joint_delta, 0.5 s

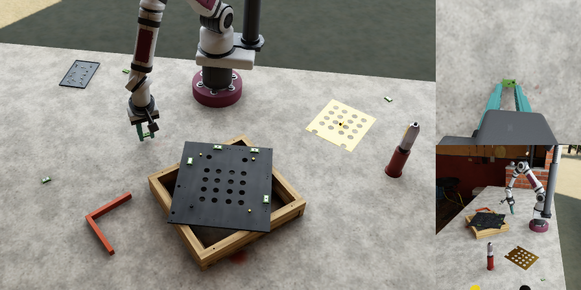R joints 26 37 118 -28 38 129, 270 -176 31, -18 -9 -98, -50 87 1, 22. Camera 1135 170 966, -67 -10 -73, -15 99 0

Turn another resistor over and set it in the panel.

R578527403611682114478
